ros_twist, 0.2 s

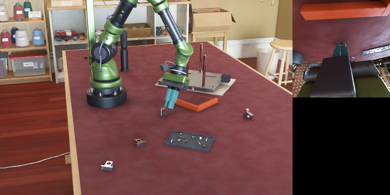R 221 -190 32, -36 -32 -88, 66 -75 0, 6. Camera -162 -1522 617, 20 91 -37, 98 -22 -1

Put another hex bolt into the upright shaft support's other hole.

twist: {linear: {x: -0.016, y: -0.010, z: -0.009}, angular: {x: 0.00, y: 0.00, z: 0.05}}
gripper: {position: 0.004}
